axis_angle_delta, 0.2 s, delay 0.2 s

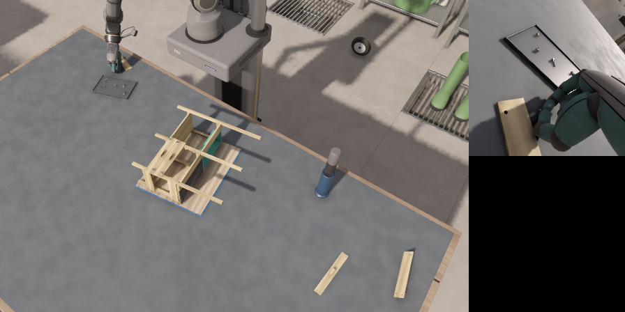R 287 -277 -4, -3 8 -100, 94 34 0, 0, tips 15 35 89, 16 46 90, 5 37 54. Base. Camera 1060 824 1138, -49 -33 -81, -57 82 1

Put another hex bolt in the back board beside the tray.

position: 0.0 -0.1 0.8; thumb: 0.0 0.2 -0.1; index: 0.0 -0.3 -0.1; middle: 0.0 0.0 -0.1
base: 0.0 0.0 0.0
